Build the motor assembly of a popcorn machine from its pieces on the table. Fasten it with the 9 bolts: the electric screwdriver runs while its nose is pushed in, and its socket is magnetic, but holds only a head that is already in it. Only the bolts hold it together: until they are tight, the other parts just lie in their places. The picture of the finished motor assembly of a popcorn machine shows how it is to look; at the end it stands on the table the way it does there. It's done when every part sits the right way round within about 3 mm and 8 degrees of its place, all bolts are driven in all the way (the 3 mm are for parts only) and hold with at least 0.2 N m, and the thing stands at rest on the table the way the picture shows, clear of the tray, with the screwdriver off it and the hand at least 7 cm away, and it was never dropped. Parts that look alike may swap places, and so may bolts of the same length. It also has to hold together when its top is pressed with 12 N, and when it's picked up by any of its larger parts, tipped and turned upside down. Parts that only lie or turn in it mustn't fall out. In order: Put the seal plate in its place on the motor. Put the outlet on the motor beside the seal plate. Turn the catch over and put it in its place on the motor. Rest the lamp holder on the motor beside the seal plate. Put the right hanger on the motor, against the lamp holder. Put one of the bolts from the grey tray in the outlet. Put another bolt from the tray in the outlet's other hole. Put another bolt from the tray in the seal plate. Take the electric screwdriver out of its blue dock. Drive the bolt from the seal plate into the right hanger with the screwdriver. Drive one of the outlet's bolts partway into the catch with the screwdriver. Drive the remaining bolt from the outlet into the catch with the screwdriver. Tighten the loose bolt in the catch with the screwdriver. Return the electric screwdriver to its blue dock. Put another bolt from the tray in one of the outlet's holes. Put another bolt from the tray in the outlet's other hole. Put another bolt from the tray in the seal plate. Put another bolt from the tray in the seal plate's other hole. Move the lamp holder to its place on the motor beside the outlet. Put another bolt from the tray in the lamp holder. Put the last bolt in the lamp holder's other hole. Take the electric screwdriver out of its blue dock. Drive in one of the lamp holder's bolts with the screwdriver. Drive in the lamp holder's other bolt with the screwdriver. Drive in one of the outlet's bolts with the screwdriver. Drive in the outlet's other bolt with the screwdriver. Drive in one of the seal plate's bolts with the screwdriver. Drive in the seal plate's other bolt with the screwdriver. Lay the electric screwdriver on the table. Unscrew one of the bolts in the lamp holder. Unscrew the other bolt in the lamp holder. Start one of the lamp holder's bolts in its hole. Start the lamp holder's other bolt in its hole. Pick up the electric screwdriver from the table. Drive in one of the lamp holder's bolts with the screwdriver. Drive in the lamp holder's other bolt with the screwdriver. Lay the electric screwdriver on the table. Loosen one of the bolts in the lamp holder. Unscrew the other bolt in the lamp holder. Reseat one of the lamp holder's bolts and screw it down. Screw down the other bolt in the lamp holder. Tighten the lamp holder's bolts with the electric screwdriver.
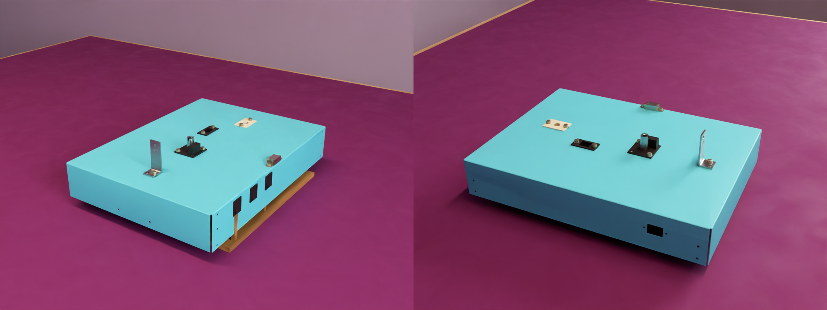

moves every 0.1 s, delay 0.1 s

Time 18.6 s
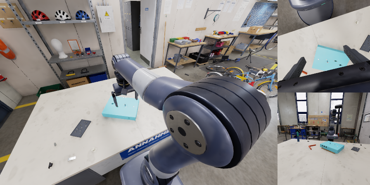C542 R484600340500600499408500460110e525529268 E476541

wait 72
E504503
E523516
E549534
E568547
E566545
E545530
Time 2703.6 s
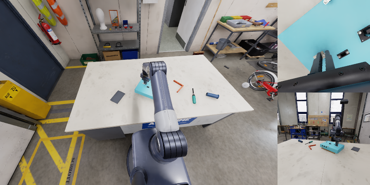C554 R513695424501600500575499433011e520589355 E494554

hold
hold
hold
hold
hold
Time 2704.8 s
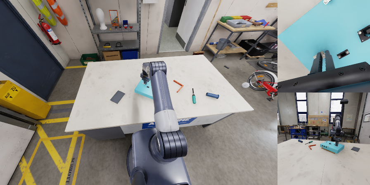C554 R513695424501600500575499433011e520589355 E494554

hold
hold
hold
hold
hold
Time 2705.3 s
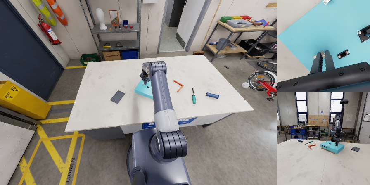C554 R513695424501600500575499433011e520589355 E494554

hold
hold
hold
hold
hold
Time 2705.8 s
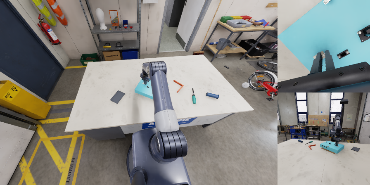C554 R513695424501600500575499433011e520589355 E494554

hold
hold
hold
hold
hold
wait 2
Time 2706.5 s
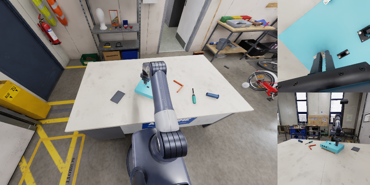C554 R513695424501600500575499433011e520589355 E494554

hold
hold
hold
hold
R499516498498500499500
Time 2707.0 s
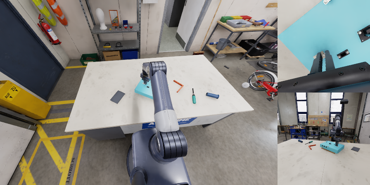C554 R513695424501600500575499433011e520589355 E494554

R500516499
hold
R500516499499500499500
hold
R500516498497500500500
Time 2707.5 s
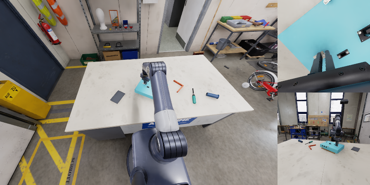C554 R513695424501600499575498433011e520590355 E494554

R500516498496500501500
R500516498498500502500
R500516498500500502500
R500516498502500501500
R500516498503500499500
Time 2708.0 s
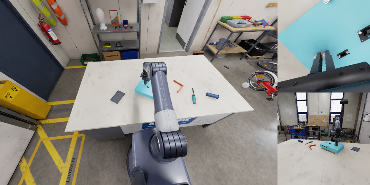C554 R513695424498600498575500433012e521589355 E494554

R500516498502500498500
R500516498501500497500
R500516498500500496500
R500516498498500497500
R500516498496500499500
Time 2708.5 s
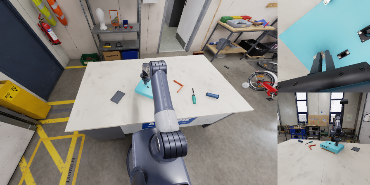C554 R513695424502600502575500433012e520588354 E494554

R500517498496500500500
hold
R500517498499500501500
hold
R501517498500501501500
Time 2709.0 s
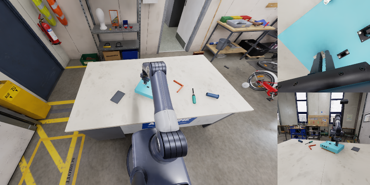C554 R513695424500600499575499434012e520589355 E494554

hold
hold
hold
hold
hold
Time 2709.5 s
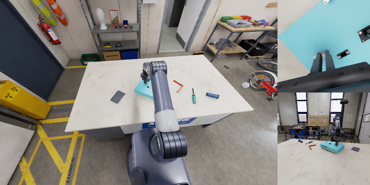C554 R513695424499600500574501433012e521588355 E494554

hold
hold
hold
hold
hold
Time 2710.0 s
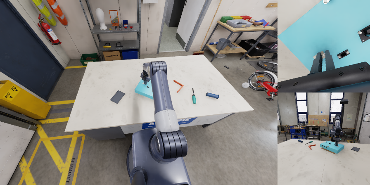C554 R513695424499600500574501433012e521588355 E494554

hold
hold
hold
hold
hold
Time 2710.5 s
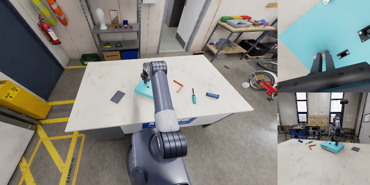C554 R513695424499600500574501433012e521588355 E494554

R501515498
R500512498
R500510498
R500507498499500499500
R500505498
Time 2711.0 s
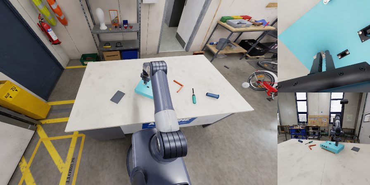C554 R513695424499600500574500433012e521588354 E494554

R500503498
R500502498
hold
hold
hold
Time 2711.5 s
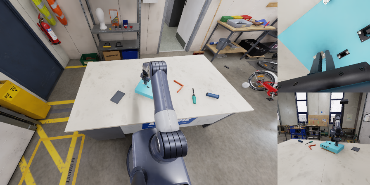C554 R513695423500600499574500433013e521588354 E494554

hold
hold
hold
hold
hold
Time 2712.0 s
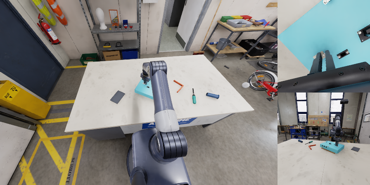C554 R513695423500600499574500433012e521588354 E494554

hold
hold
hold
hold
hold
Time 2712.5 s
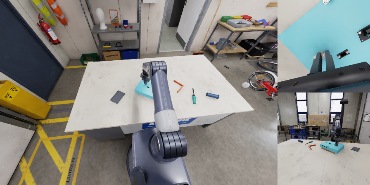C554 R513695423500600499574500433013e521588354 E494554

hold
hold
hold
hold
hold
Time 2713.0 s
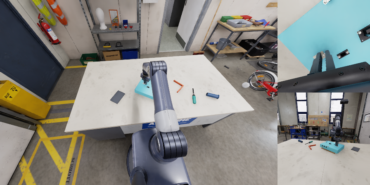C554 R513695423500600500574500433012e521588354 E494554

R500501498
R500500498
R500499498
hold
hold
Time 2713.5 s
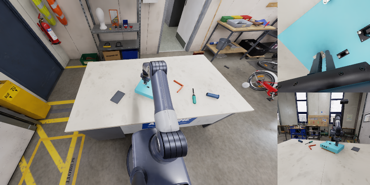C554 R513695423500600499574499433013e521588354 E494554

hold
hold
hold
hold
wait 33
R500500500
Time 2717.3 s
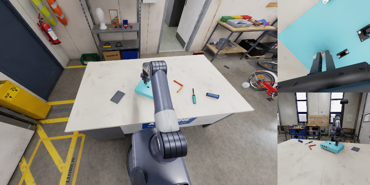C554 R513695423500600499574499433013e521588354 E494554

hold
hold
hold
hold
hold
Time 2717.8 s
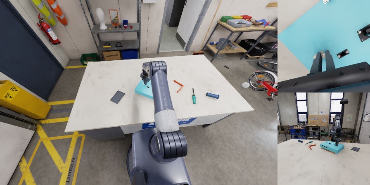C554 R513695423500600499574499433012e521588354 E494554

hold
hold
hold
hold
hold
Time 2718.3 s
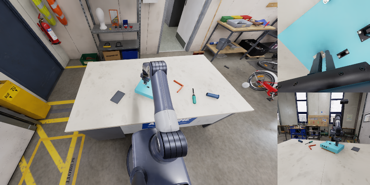C554 R513695423500600499574499433012e521588354 E494554

hold
hold
hold
hold
hold
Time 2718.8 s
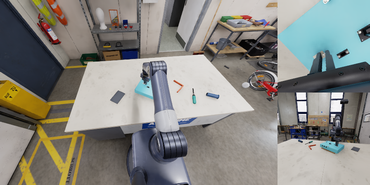C554 R513695423500600499574499433012e521588354 E494554

hold
hold
hold
hold
hold
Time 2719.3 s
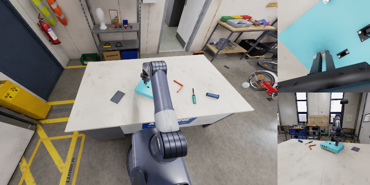C554 R513695423500600499574499433012e521588354 E494554

hold
hold
hold
hold
hold
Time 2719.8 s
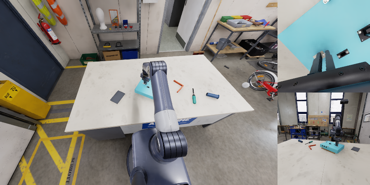C554 R513695423500600499574499433012e521588354 E494554

hold
hold
hold
hold
hold
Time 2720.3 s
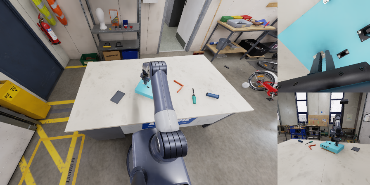C554 R513695423500600499574499433012e521588354 E494554

R501500500500500500488
hold
hold
R500501499
hold
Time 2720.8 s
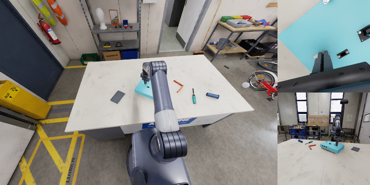C554 R513695423500600499574499433005e521588354 E494554

hold
hold
hold
hold
hold
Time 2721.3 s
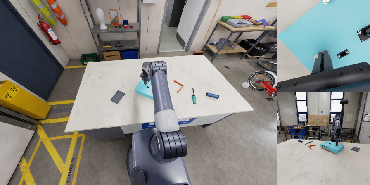C554 R513695423500600499574499433005e521588354 E494554

hold
hold
R500501499500506500500
R500501499500514500500
R500501499500519500500
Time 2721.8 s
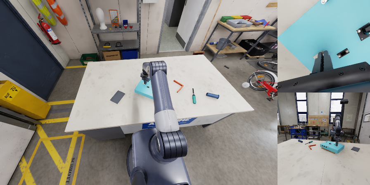C554 R513695423500600499568499426005e521588354 E494554

R500501499500521500500
R500500499500521500500
R500500500500521500500
R500499499500495500500
hold
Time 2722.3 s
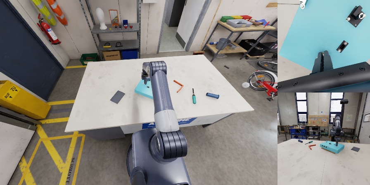C554 R513695423500600498549498413005e521588354 E494554

hold
hold
hold
hold
hold
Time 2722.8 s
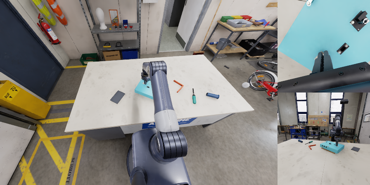C554 R513695423500600498552499415005e521588354 E494554

hold
hold
hold
hold
hold
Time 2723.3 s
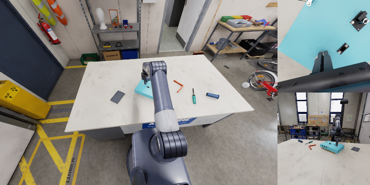C554 R513695423500600498552499415005e521588354 E494554

hold
hold
hold
hold
hold
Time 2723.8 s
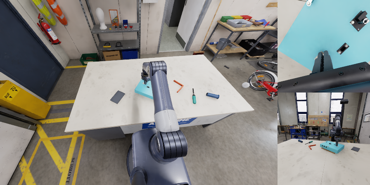C554 R513695423500600499552499415005e521588354 E494554

hold
hold
hold
hold
hold
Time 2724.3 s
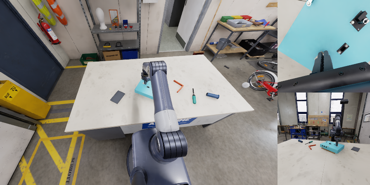C554 R513695423500600499552499415005e521588354 E494554

hold
hold
hold
hold
hold
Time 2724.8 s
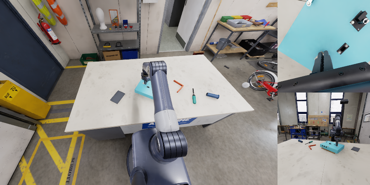C554 R513695423500600499552499415005e521588354 E494554

hold
hold
hold
hold
hold
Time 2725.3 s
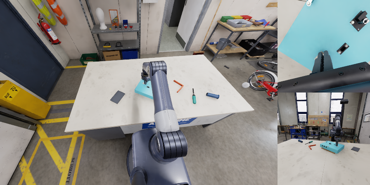C554 R513695423500600499552499415005e521588354 E494554

hold
hold
hold
hold
hold
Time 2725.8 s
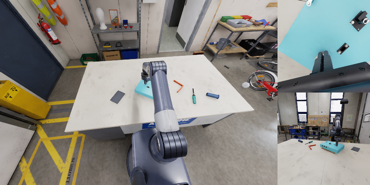C554 R513695423500600499552499415005e521588354 E494554

hold
hold
hold
hold
R501499499500498500500
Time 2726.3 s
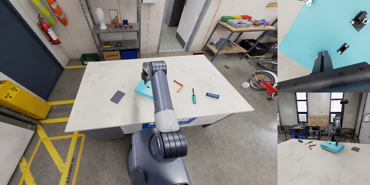C554 R513695423500600499552499415005e521588354 E494554

R500499499500489500500
R500499499500481500500
R500499499500477500500
R500499499500476500500
R500499499500476501500
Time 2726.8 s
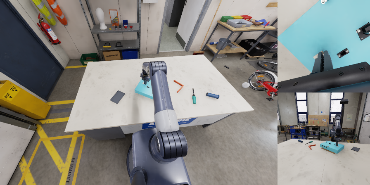C554 R513695423501600499578498437005e520588354 E494554

R500499499500476501500
R500499499500477500500
R500499500500478500500
R500499500500486500500
hold
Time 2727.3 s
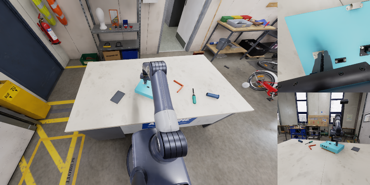C554 R513695423501600498596499471005e520588354 E494554

hold
hold
hold
hold
hold
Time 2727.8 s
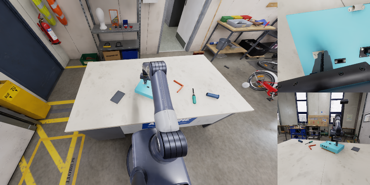C554 R513695423501600498596498473005e520588354 E494554

R500499500501501501514
R500499500501501501507
hold
R501499499500515500500
R500499499500536500500
